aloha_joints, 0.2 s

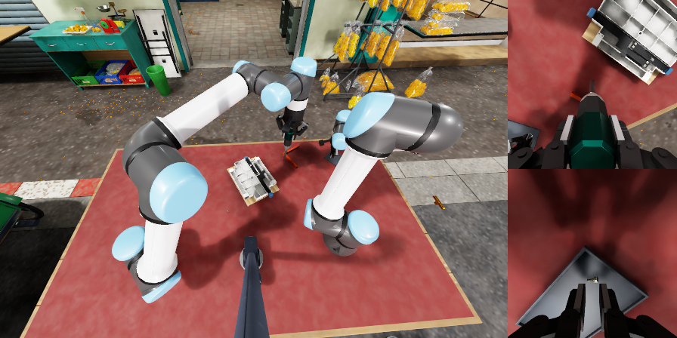R joints -24 16 123 141 99 76, 541 -532 41, -3 -16 -99, 98 -19 0, 14. L joints 47 32 53 85 90 17, 442 -195 321, -1 -1 -100, 50 87 -2, 33. Camera -89 -5 852, 56 -4 -83, -6 -100 0
[0.827, 0.550, 0.930, 1.477, 1.567, 0.302, 0.39, -0.424, 0.282, 2.148, 2.467, 1.735, 1.333, 0.17]

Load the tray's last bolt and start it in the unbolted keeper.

[0.827, 0.550, 0.927, 1.475, 1.567, 0.302, 0.00, -0.424, 0.285, 2.136, 2.438, 1.737, 1.484, 0.15]
